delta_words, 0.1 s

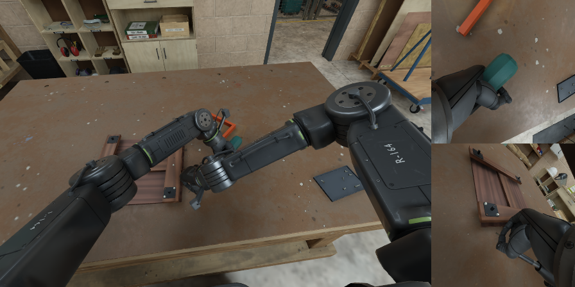R -74 559 291, 1 100 -1, -77 1 64, 0, tips 15 34 90, 16 44 91, 6 37 56, -9 35 50, -18 34 46. L 87 531 383, 77 32 -55, 5 -89 -45, 0, tips 13 -38 97, 18 -20 93, 6 -34 63, -8 -32 62, -19 -31 60. Base. Camera 598, 0 76 65, 100 0 0

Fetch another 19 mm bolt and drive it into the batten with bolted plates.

R right 12 down 7 near 1 tipaway 0t501503498i501497498m500500500r500500500l500500500 L up 1 tipaway 0t507484493i504518481m500499496r500498493l501498490 B500500500
